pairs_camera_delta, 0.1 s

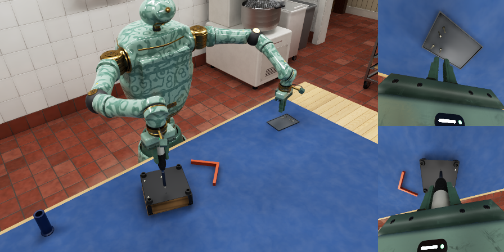R -100 115 1134, 5 81 59, -85 34 -40, 30. L 503 -91 1703, 4 82 57, -65 46 -61, 12. Base. Camera 1008, -5 -81 -59

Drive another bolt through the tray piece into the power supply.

R: position x=+0 y=+0 z=+1 rotation rx=-0.1 ry=-0.1 rz=-0.1 grip=-30 | L: position x=+3 y=+7 z=+9 rotation rx=+0.7 ry=+0.1 rz=-0.5 grip=+10
